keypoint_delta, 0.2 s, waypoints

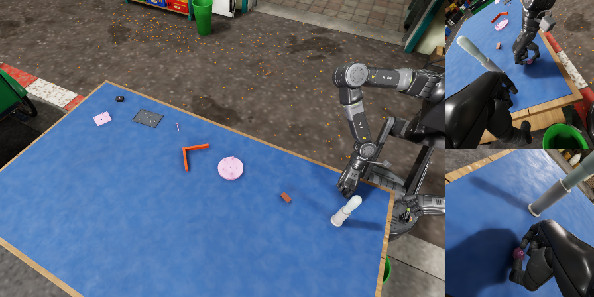R 543 1058 527, 0 100 1, -45 1 -89, 10, tips 17 28 107, 18 64 108, 6 44 73, -10 40 65, -21 39 59. L 727 940 401, 5 99 15, 95 -1 -30, 36, tips 15 -11 113, 15 -83 114, 6 -43 74, -10 -40 66, -21 -39 59. Base. Camera 1065, -1 81 59, 100 1 0

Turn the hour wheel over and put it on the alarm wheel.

R500474500495500491504500510t500504498i501494498m500500497r500500497l501500497 L500500500497500501505500498t500499500i500501500m500500500r500500500l500500499 B500500500
